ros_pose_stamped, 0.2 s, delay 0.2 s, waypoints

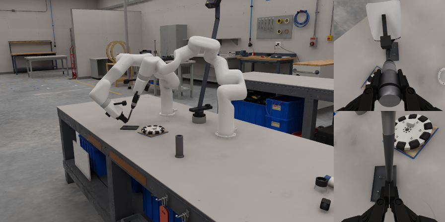R 511 -158 832, -64 27 -72, 61 75 -26, 2. L 463 -65 986, 14 -44 -89, -69 -69 23, 34. Camera 1298 1583 1344, -53 -82 -24, -84 55 -2
right_pose: {position: {x: 0.5114, y: -0.1575, z: 0.8322}, orientation: {x: -0.356, y: -0.857, z: -0.002, w: 0.373}}
right_gripper: {position: 0.0016}
left_pose: {position: {x: 0.4629, y: -0.0647, z: 0.9864}, orientation: {x: 0.906, y: -0.351, z: 0.150, w: 0.183}}
left_gripper: {position: 0.0339}

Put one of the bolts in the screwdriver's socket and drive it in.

right_pose: {position: {x: 0.5083, y: -0.1597, z: 0.8347}, orientation: {x: -0.418, y: -0.839, z: -0.052, w: 0.344}}
right_gripper: {position: 0.0000}
left_pose: {position: {x: 0.4625, y: -0.0654, z: 0.9860}, orientation: {x: 0.907, y: -0.349, z: 0.151, w: 0.181}}
left_gripper: {position: 0.0005}
